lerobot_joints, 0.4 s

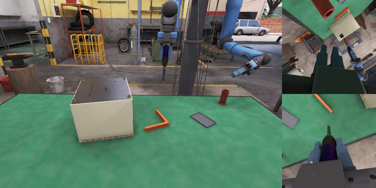R joints 5 28 93 0 -113 0, 604 -263 313, 14 -1 -99, -9 -100 0, 31. L joints 32 -7 90 67 -94 32, 423 188 182, 38 -84 -39, 72 1 70, 12. Torso joints 802. Base. Camera 1379 -281 492, -88 -13 -46, -15 99 1
{"right_j1.pos": 5.3, "right_j2.pos": 28.0, "right_j3.pos": 92.8, "right_j4.pos": 0.1, "right_j5.pos": -112.7, "right_j6.pos": -0.1, "right_grip.pos": 33, "left_j1.pos": 31.7, "left_j2.pos": -6.8, "left_j3.pos": 90.2, "left_j4.pos": 67.1, "left_j5.pos": -94.4, "left_j6.pos": 32.4, "left_grip.pos": 12, "t1.pos": 801.9, "forward.pos": 0.0, "left.pos": 0.0, "turn_left.pos": 0.0}

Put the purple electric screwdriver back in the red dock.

{"right_j1.pos": -4.6, "right_j2.pos": 23.9, "right_j3.pos": 97.2, "right_j4.pos": -0.2, "right_j5.pos": -112.8, "right_j6.pos": 6.3, "right_grip.pos": 23, "left_j1.pos": 31.5, "left_j2.pos": -6.3, "left_j3.pos": 100.4, "left_j4.pos": 54.5, "left_j5.pos": -101.6, "left_j6.pos": 23.3, "left_grip.pos": 12, "t1.pos": 802.0, "forward.pos": -0.1, "left.pos": 0.2, "turn_left.pos": 0.0}
